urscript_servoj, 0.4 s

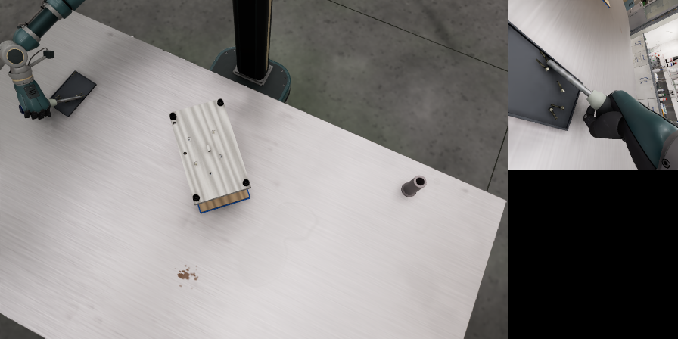R joints 43 42 -27 46 81 -60 -98, 653 -419 15, 33 -23 -91, 41 91 -8, 0, tips 35 64 102, 20 38 68, 5 36 68, -10 33 63, -22 31 60. Torso joints 695. Base. Camera 885 477 1310, -28 -13 -95, -44 90 1
servoj([0.7506, 0.7271, -0.4663, 0.7949, 1.4111, -1.0452, -1.7120])
rq_move(255)
set_thumb([0.035, 0.064, 0.102])
set_index([0.020, 0.038, 0.068])
set_middle([0.005, 0.036, 0.068])
set_ring([-0.010, 0.033, 0.063])
set_little([-0.022, 0.031, 0.060])
set_torso([0.695])
set_base([0.000, 0.000, 0.0000])

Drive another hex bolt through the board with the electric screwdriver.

servoj([0.6472, 0.8015, -0.4724, 0.9542, 1.4504, -1.0079, -1.6438])
set_thumb([0.035, 0.065, 0.101])
set_index([0.021, 0.044, 0.057])
set_middle([0.005, 0.044, 0.060])
set_ring([-0.011, 0.042, 0.055])
set_little([-0.022, 0.042, 0.048])
set_base([0.000, 0.000, -0.0001])
